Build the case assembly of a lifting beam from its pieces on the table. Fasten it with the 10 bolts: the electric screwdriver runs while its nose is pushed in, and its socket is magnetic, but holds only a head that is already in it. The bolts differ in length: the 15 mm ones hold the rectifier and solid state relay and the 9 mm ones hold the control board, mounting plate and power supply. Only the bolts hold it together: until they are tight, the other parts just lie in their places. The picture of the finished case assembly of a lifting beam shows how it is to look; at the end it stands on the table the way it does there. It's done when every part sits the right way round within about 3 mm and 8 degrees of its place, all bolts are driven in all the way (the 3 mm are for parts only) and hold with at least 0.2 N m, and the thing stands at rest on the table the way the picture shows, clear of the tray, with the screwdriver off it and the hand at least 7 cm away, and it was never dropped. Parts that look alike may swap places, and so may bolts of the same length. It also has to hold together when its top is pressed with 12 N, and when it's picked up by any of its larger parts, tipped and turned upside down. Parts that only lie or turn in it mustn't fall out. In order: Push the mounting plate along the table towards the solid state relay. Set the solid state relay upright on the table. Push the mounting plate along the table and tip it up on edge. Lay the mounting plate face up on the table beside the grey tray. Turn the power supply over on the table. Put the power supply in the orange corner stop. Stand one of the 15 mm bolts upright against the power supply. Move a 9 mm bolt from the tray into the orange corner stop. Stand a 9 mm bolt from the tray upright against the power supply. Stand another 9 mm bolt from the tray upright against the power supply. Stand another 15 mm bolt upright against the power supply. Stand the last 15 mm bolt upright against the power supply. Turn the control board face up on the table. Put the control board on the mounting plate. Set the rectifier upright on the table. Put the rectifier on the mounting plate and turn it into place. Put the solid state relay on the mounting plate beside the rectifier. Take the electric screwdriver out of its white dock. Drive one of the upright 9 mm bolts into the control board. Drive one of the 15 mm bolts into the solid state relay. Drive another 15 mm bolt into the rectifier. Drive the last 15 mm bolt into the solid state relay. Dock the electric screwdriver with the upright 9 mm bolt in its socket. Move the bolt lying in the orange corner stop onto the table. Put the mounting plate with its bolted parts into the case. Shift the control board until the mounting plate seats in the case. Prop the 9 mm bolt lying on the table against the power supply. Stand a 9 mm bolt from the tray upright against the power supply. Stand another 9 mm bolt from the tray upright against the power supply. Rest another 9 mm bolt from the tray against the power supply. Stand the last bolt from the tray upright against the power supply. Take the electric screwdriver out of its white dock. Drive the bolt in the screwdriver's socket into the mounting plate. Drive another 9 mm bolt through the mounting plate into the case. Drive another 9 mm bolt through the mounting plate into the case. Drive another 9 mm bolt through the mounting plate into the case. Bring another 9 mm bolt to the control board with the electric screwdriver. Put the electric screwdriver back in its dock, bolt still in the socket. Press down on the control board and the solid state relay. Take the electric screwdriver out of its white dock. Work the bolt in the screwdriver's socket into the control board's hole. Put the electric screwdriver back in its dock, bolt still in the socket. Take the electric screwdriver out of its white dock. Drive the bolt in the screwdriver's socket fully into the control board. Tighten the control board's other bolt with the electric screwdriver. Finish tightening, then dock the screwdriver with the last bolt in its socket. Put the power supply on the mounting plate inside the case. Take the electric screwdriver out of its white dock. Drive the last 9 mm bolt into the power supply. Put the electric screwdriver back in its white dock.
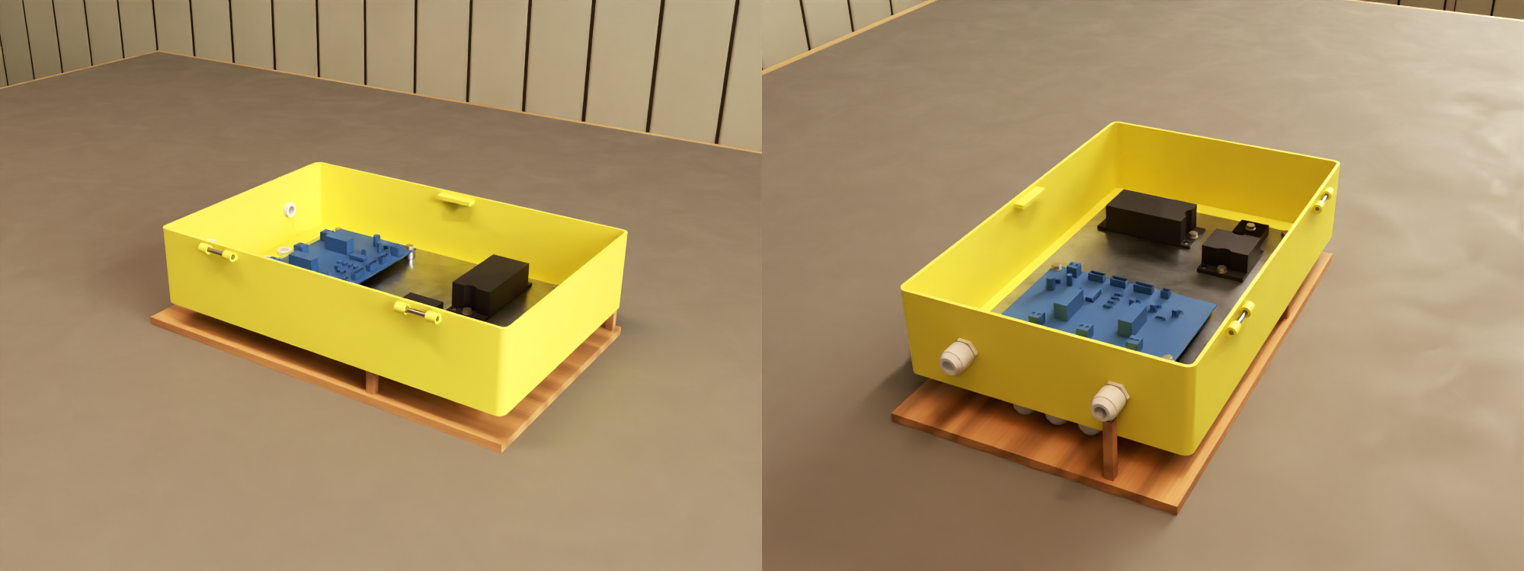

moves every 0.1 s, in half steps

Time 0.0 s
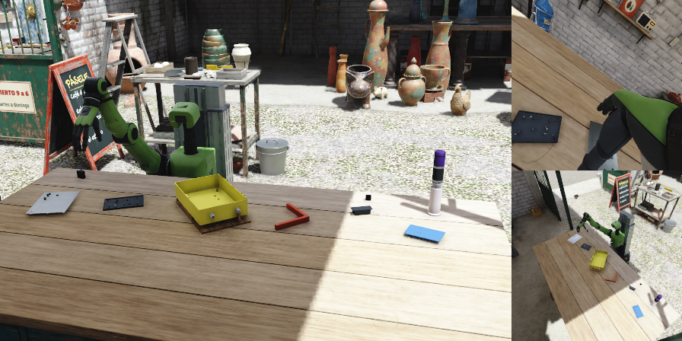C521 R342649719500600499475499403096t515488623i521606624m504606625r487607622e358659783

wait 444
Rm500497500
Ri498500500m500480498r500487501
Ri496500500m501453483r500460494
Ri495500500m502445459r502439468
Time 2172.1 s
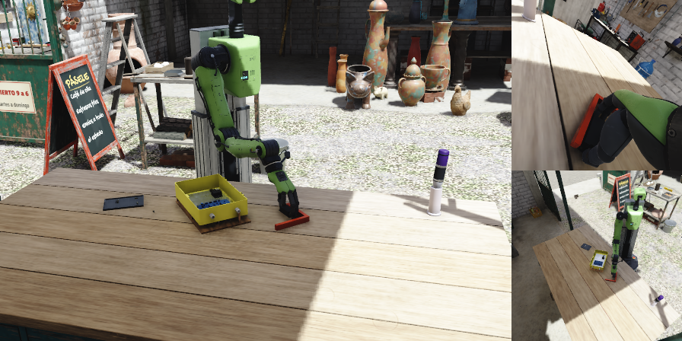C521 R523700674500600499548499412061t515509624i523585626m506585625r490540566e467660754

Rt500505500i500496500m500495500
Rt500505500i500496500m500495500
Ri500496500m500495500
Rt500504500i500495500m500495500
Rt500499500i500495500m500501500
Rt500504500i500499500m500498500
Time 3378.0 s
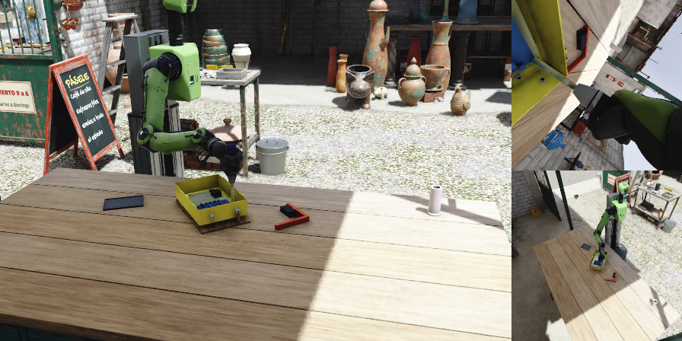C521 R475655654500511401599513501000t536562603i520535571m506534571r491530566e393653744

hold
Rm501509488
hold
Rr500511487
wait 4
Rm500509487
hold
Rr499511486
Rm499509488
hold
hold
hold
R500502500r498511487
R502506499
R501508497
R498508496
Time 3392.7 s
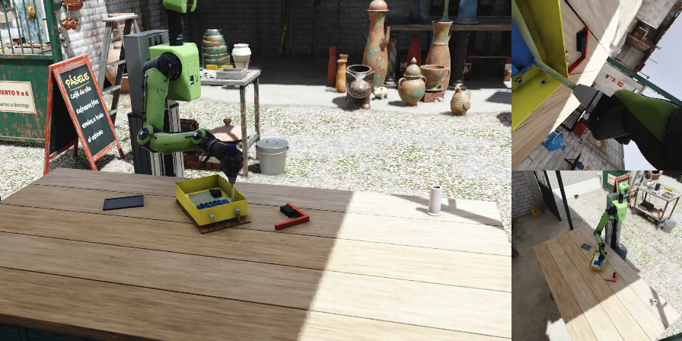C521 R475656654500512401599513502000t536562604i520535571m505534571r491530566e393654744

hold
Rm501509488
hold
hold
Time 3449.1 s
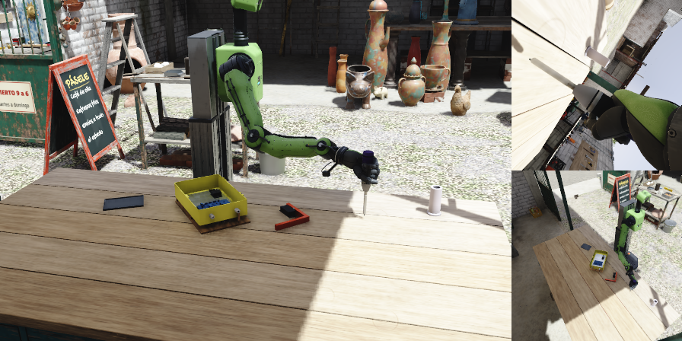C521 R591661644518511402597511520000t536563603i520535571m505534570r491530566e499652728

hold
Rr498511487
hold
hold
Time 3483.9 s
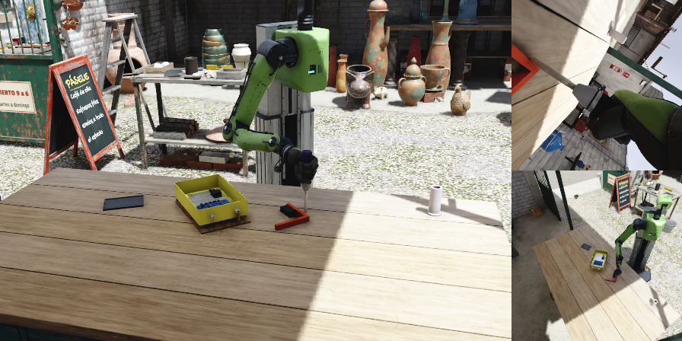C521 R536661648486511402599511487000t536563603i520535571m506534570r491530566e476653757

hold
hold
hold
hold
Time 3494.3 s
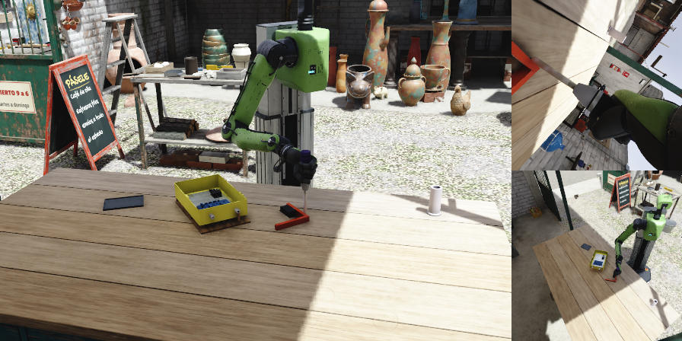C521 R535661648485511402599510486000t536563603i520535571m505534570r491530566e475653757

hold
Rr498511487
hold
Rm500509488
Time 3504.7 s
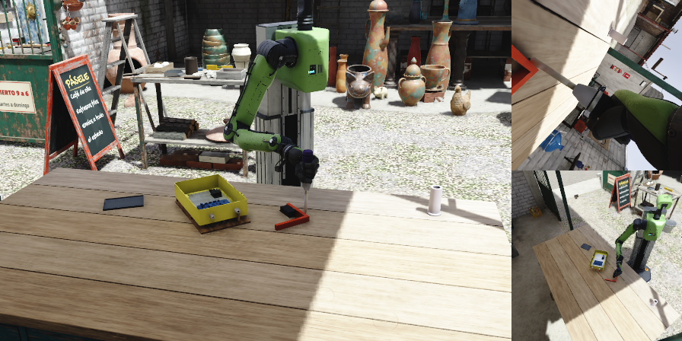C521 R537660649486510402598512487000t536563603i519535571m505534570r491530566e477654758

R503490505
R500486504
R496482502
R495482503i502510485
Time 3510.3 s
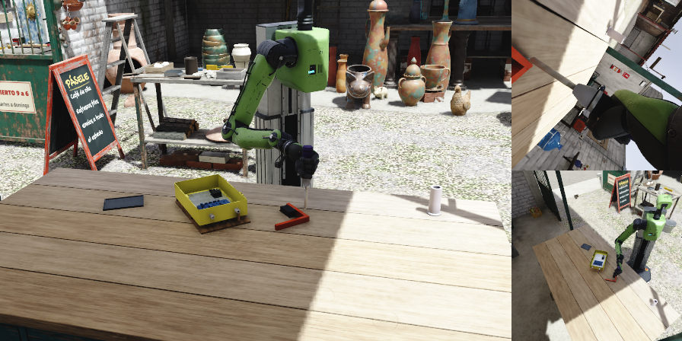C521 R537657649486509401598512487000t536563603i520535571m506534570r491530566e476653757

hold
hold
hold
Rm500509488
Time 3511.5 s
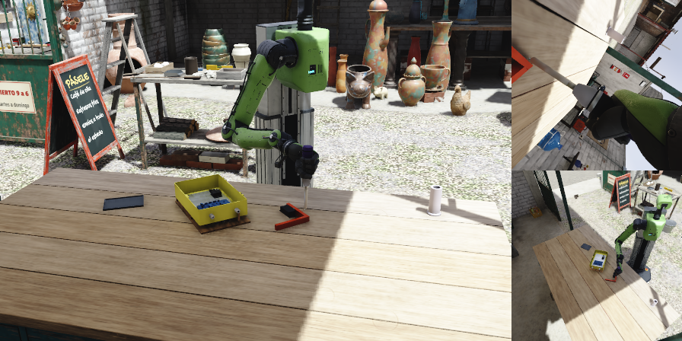C521 R537657649486509401598512487000t536563603i520535571m506534570r491530566e476653757

hold
Ri501511485
Rr499511487
hold
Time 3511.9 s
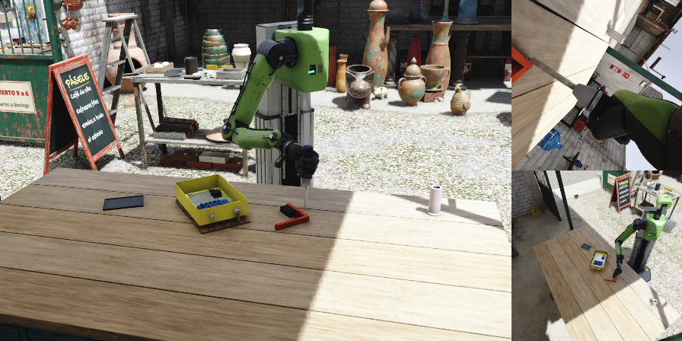C521 R537657649486509401598512487000t536563603i519535571m505534570r491530566e476653757

hold
hold
Rm500509489
hold
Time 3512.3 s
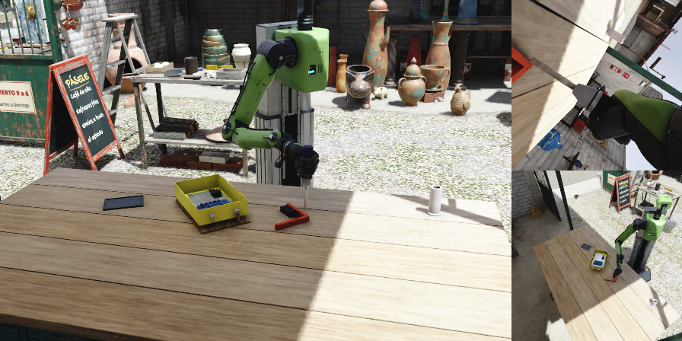C521 R537657649486509401598512487000t536563603i519535571m505534570r491530566e476653757

hold
Ri502511485m501509488
hold
hold
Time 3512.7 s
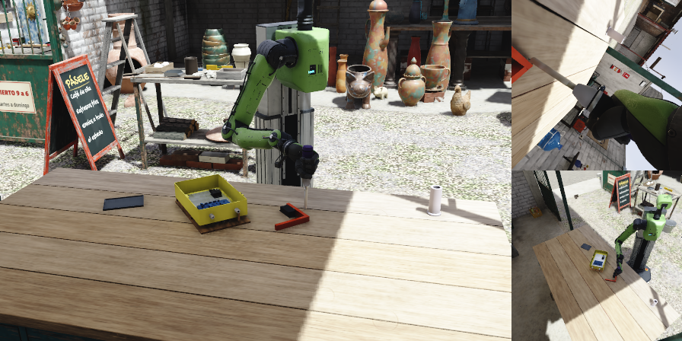C521 R537657649486509401598512487000t536563603i519535571m506534570r491530566e476653757

hold
hold
hold
hold
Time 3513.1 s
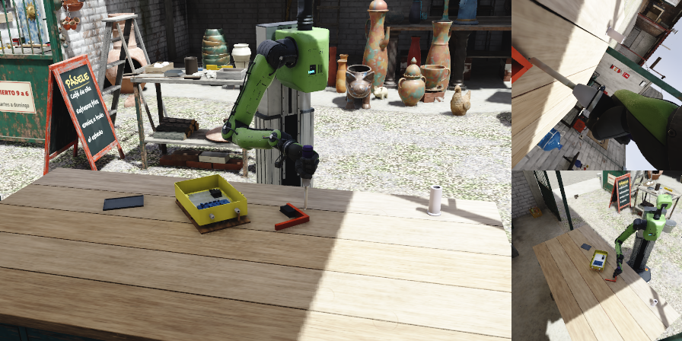C521 R537657649486509401598512487000t536563603i519535571m506534570r491530566e476653757

hold
hold
hold
Rm500509489
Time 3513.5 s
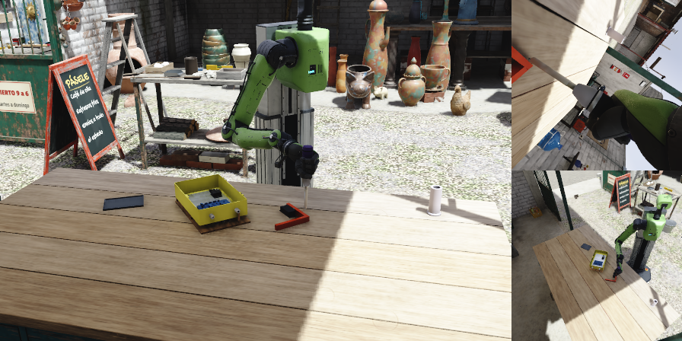C521 R537657649486509401598512487000t536563603i519535571m506534570r491530566e476653757

hold
hold
hold
Rr499511487
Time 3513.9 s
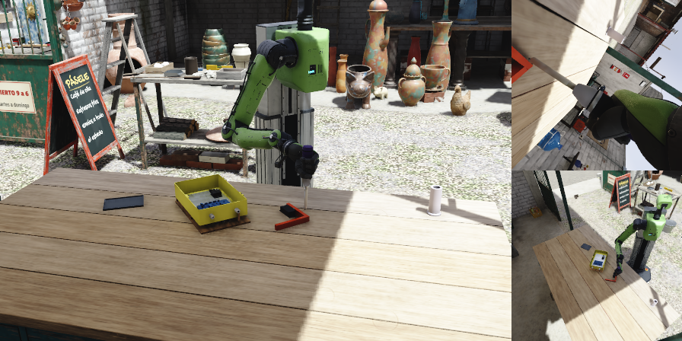C521 R537657649486509401598512487000t536563603i519535571m506534570r491530566e476653757

hold
hold
hold
Ri503511485m499509488
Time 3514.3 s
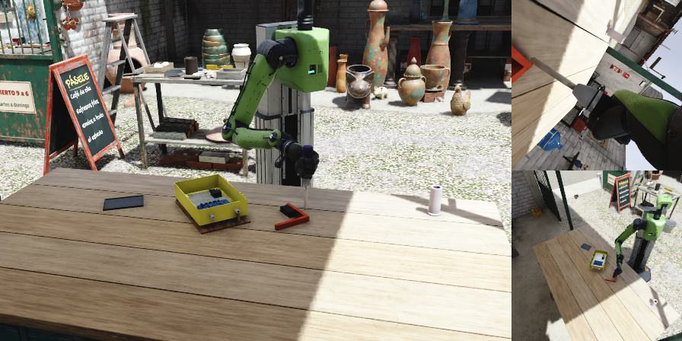C521 R537657649486509401598512487000t536563603i519535571m506534570r491530566e476653757

hold
hold
hold
hold
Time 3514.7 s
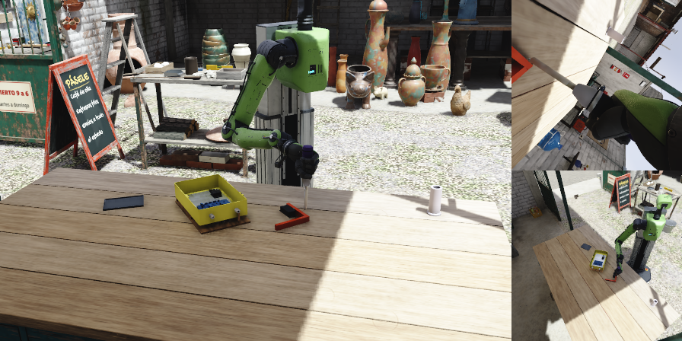C521 R537657649486509401598512487000t536563603i520535571m505534570r491530566e476653757

Ri502511485
hold
Rm500509489
hold
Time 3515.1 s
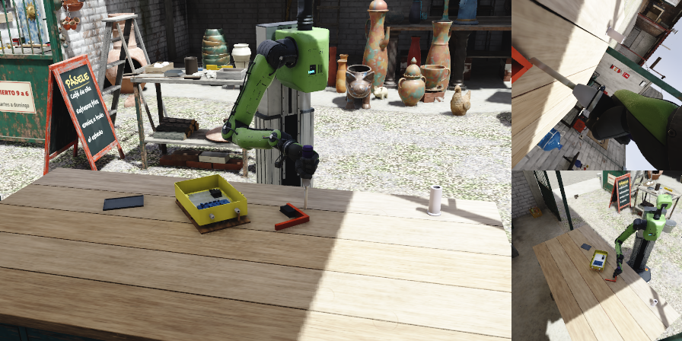C521 R537657649486509401598512487000t536563603i520535571m505534570r491530566e476653757

hold
hold
hold
Rm501509488
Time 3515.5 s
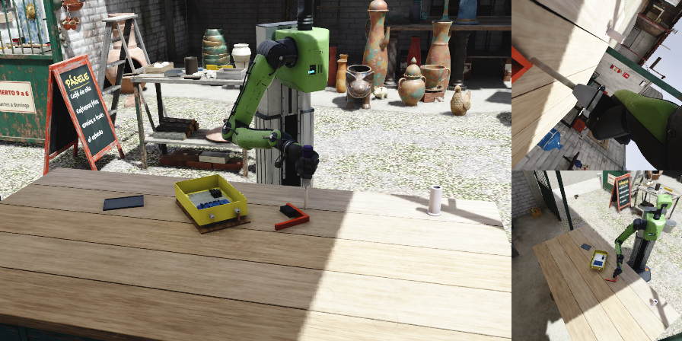C521 R537657649486509401598512487000t536563603i520535571m505534570r491530566e476653757

hold
hold
hold
hold
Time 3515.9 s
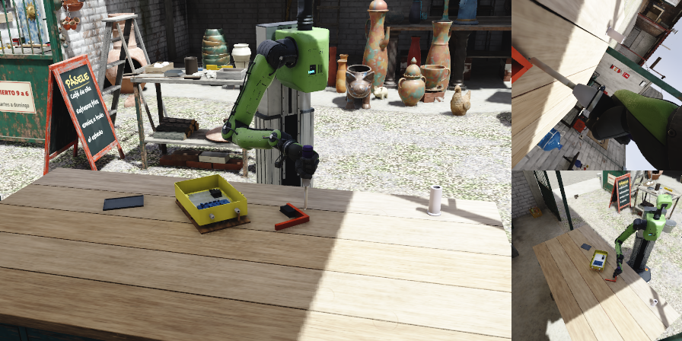C521 R537657649486509401598512487000t536563603i520535571m506534570r491530566e476653757

Ri501511485
hold
hold
Rm500509489
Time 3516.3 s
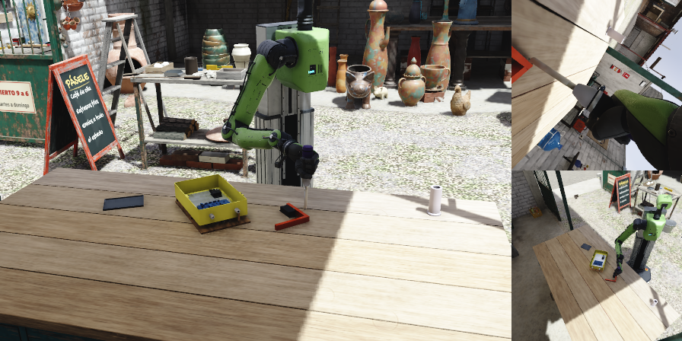C521 R537657649486509401598512487000t536563603i519535571m506534570r491530566e476653757

hold
hold
hold
hold
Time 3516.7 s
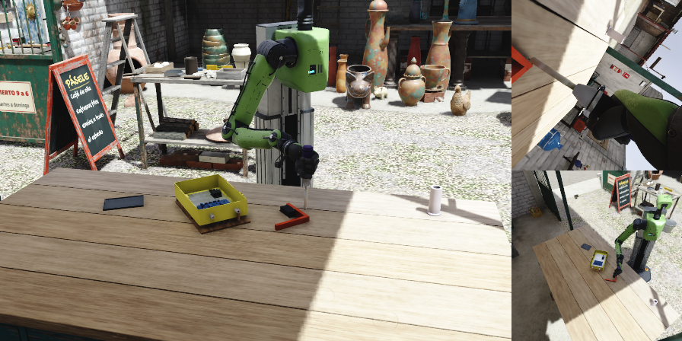C521 R537657649486509401598512487000t536563603i519535571m506534570r491530566e476653757

Ri502511485
hold
Rm499509488
hold
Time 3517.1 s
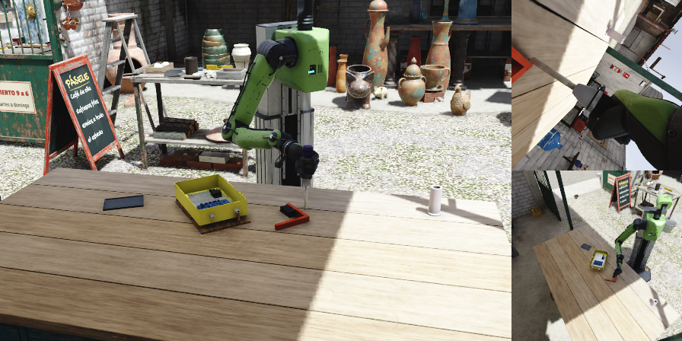C521 R537657649486509401598512487000t536563603i519535571m505534570r491530566e476653757

hold
hold
hold
hold
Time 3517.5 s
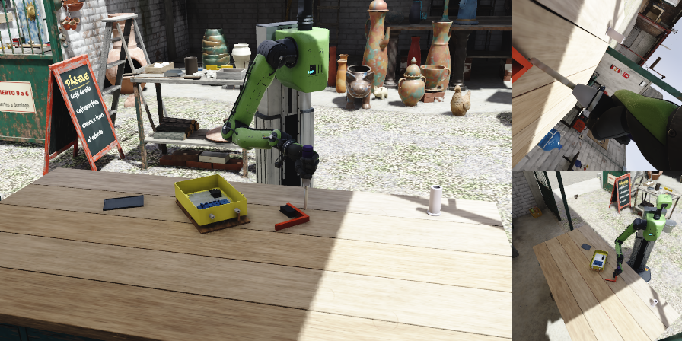C521 R537657649486509401598512487000t536563603i519535571m505534570r491530566e476653757

Rm500509489
hold
hold
Rm501509488
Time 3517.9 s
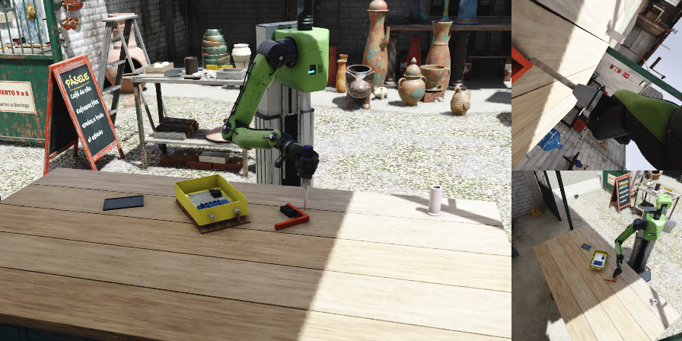C521 R537657649486509401598512487000t536563603i519535571m505534570r491530566e476653757

Rr499511488
hold
hold
hold
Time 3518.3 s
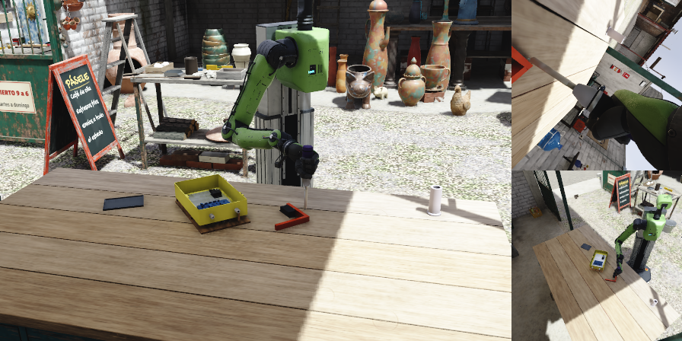C521 R537657649486509401598512487000t536563603i519535571m506534570r491530566e476653757

hold
Rr499511487
hold
hold
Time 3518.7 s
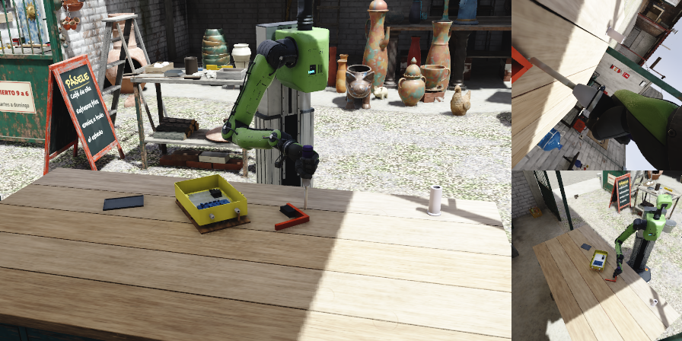C521 R537657649486509401598512487000t536563603i519535571m506534570r491530566e476653757

Ri503511485m500509488
hold
hold
hold
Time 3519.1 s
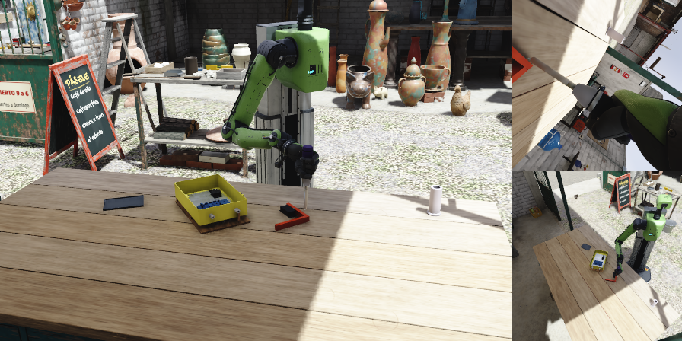C521 R537657649486509401598512487000t536563603i520535571m506534570r491530566e476653757

hold
hold
Ri502511485
hold
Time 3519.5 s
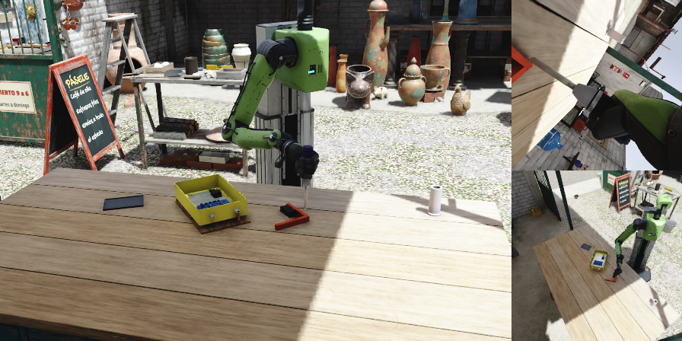C521 R537657649486509401598512487000t536563603i520535571m506534570r491530566e476653757

Rm499509488
hold
hold
hold
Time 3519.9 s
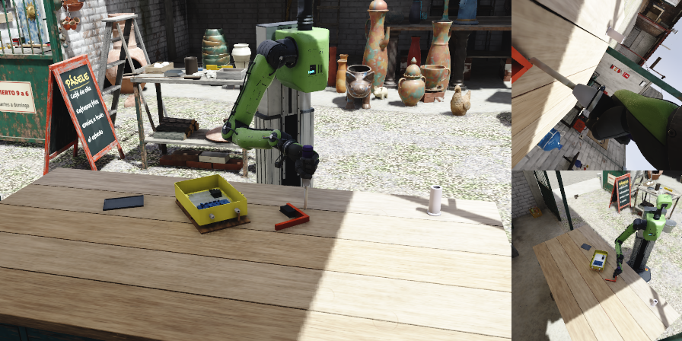C521 R537657649486509401598512487000t536563603i520535571m505534570r491530566e476653757

hold
hold
Ri501511485m500509488
hold
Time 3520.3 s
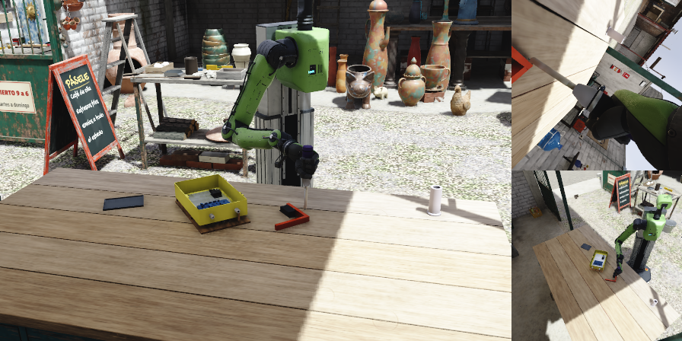C521 R537657649486509401598512487000t536563603i520535571m505534570r491530566e476653757

hold
hold
hold
Rm501509488
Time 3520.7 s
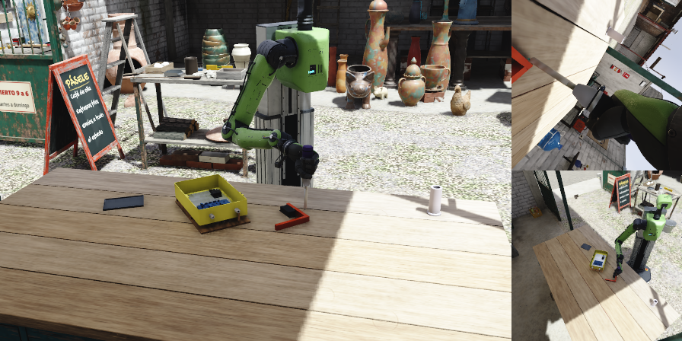C521 R537657649486509401598512487000t536563603i519535571m505534570r491530566e476653757

Rr500511486
Ri502511485
hold
hold
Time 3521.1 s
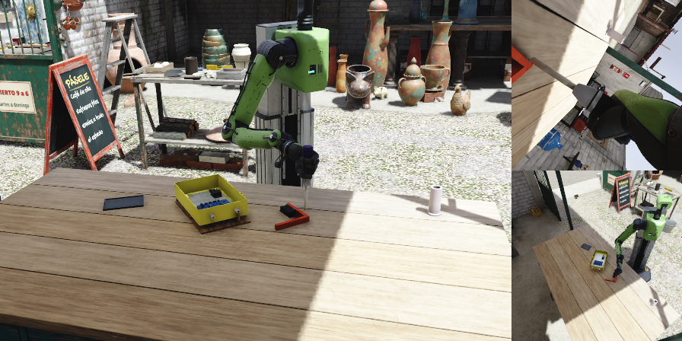C521 R537657649486509401598512487000t536563603i519535571m506534570r491530566e476653757

hold
hold
hold
hold
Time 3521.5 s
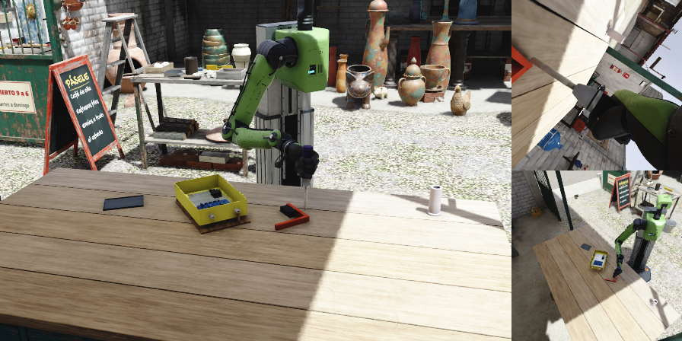C521 R537657649486509401598512487000t536563603i519535571m506534570r491530566e476653757

hold
Rm500509489r499511487
hold
hold
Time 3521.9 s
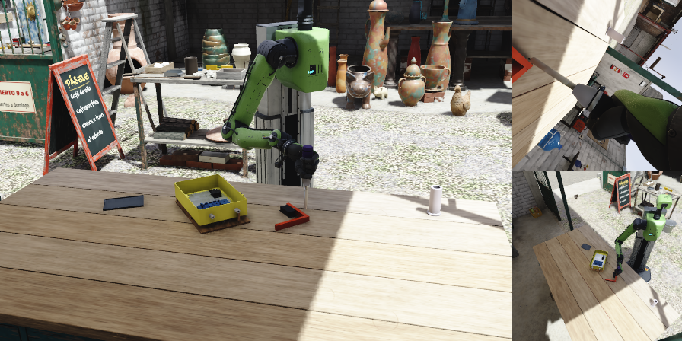C521 R537657649486509401598512487000t536563603i519535571m506534570r491530566e476653757

hold
hold
hold
hold
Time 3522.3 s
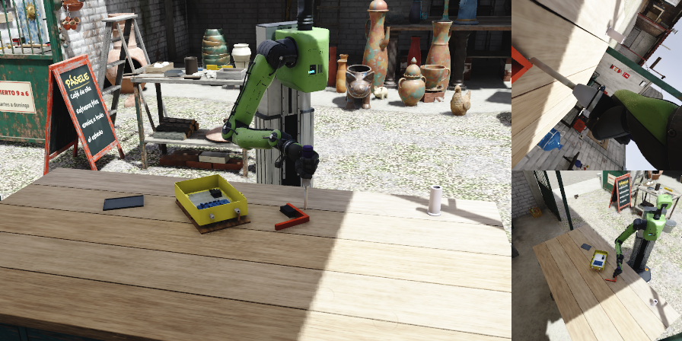C521 R537657649486509401598512487000t536563603i519535571m506534570r491530566e476653757

Ri502510485m499509488
hold
hold
hold
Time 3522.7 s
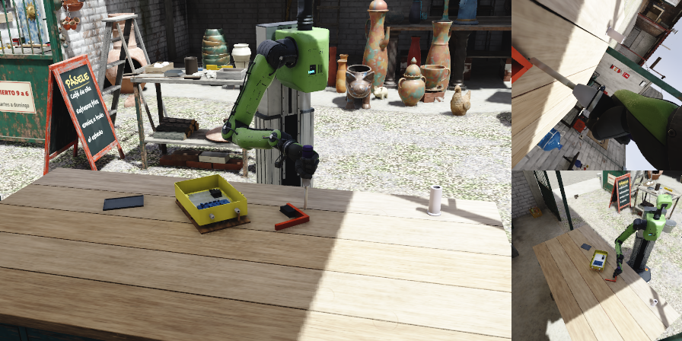C521 R537657649486509401598512487000t536563603i520535571m505534570r491530566e476653757

hold
hold
hold
Rm500509489
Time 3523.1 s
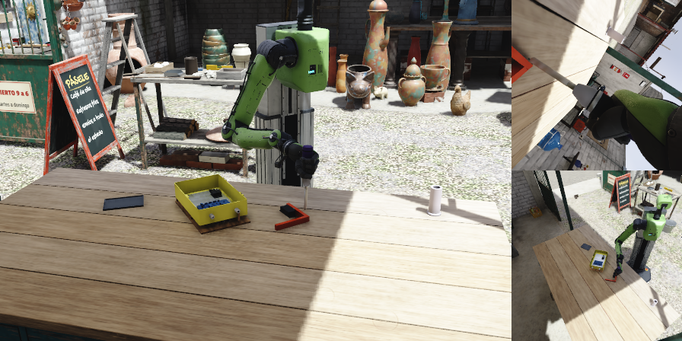C521 R537657649486509401598512487000t536563603i520535571m505534570r491530566e476653757

hold
hold
Rm501509488
hold
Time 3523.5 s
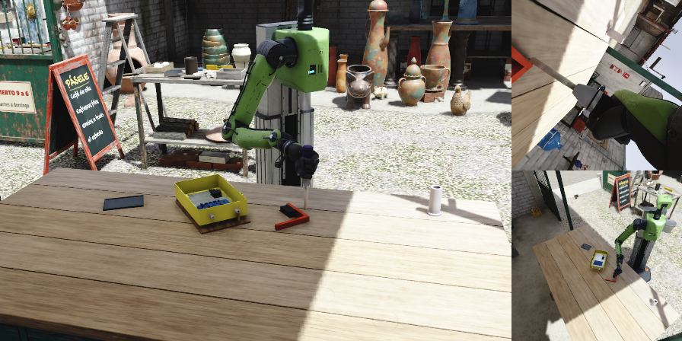C521 R537657649486509401598512487000t536563603i520535571m505534570r491530566e476653757

hold
hold
hold
hold
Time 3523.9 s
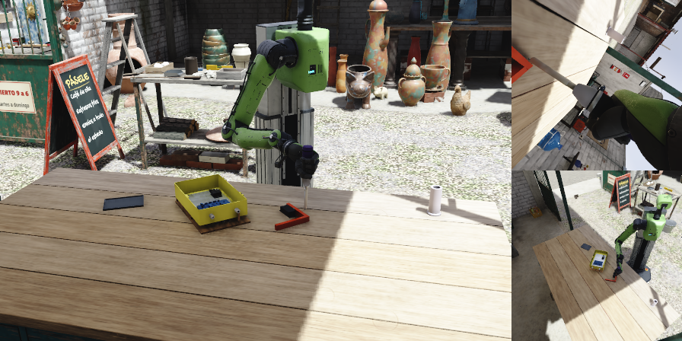C521 R537657649486509401598512487000t536563603i520535571m506534570r491530566e476653757

Rr499511487
hold
hold
Rm500509489
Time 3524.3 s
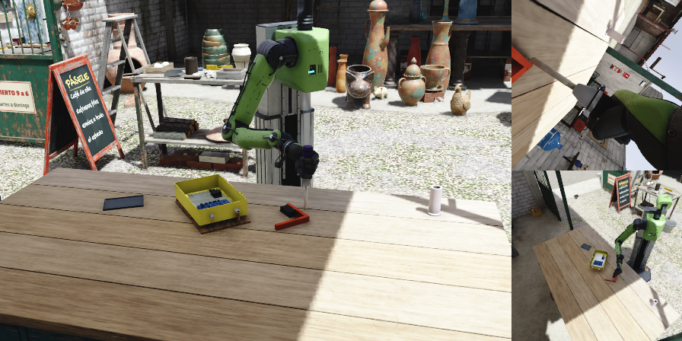C521 R537657649486509401598512487000t536563603i520535571m506534570r491530566e476653757

hold
hold
hold
hold
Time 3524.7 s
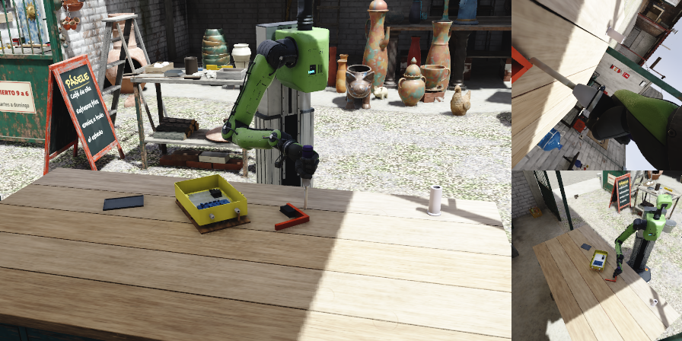C521 R537657649486509401598512487000t536563603i520535571m506534570r491530566e476653757

hold
hold
Rm499509488
hold
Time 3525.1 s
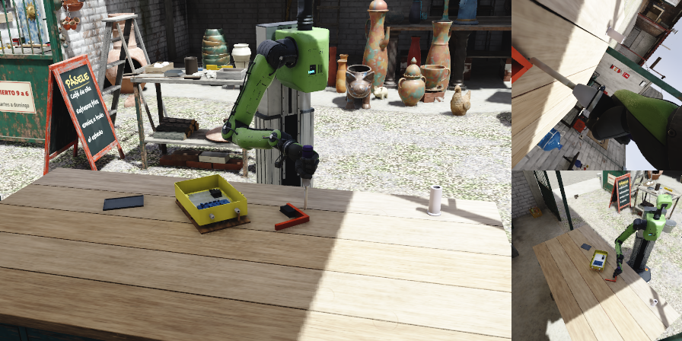C521 R537657649486509401598512487000t536563603i520535571m505534570r491530566e476653757

hold
hold
hold
hold
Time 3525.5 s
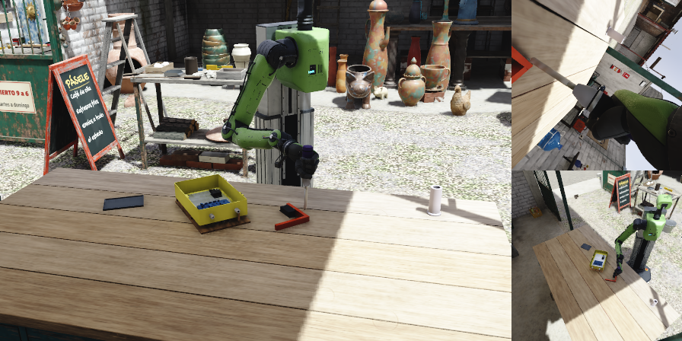C521 R537657649486509401598512487000t536563603i520535571m505534570r491530566e476653757

Rm500509489
hold
hold
hold
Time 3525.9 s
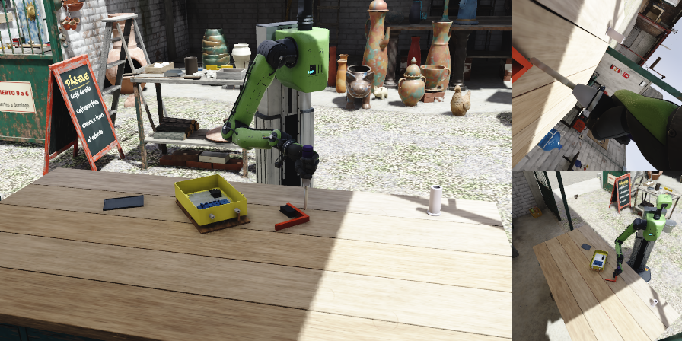C521 R537657649486509401598512487000t536563603i520535571m505534570r491530566e476653757

hold
Rm501509488
hold
hold
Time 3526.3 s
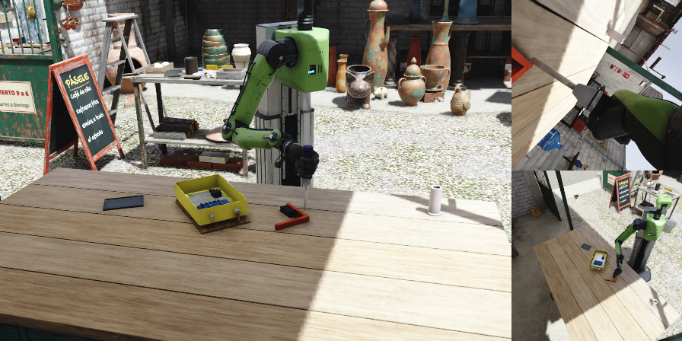C521 R537657649486509401598512487000t536563603i520535571m506534570r491530566e476653757

hold
hold
hold
hold
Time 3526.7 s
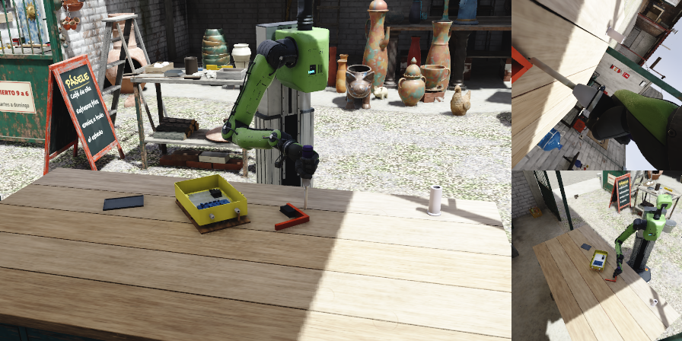C521 R537657649486509401598512487000t536563603i520535571m506534570r491530566e476653757

hold
hold
Rm500509489
hold
